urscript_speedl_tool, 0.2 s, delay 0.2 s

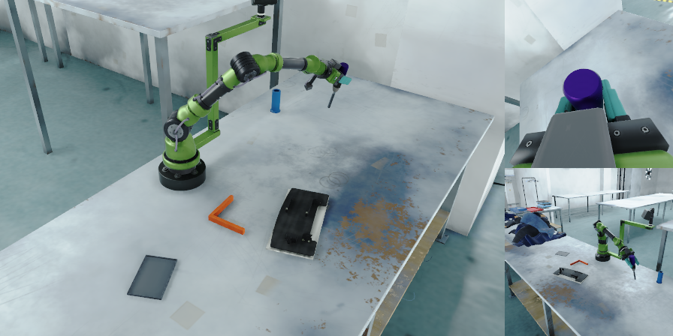R 374 731 1708, 70 44 56, 51 24 -82, 42. Camera 1005, 2 56 83, 100 -3 0

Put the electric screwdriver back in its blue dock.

speedl(in_tool([-0.051, -0.208, 0.014, 0.69, -0.06, -0.44]), a=5)
rq_move(168)
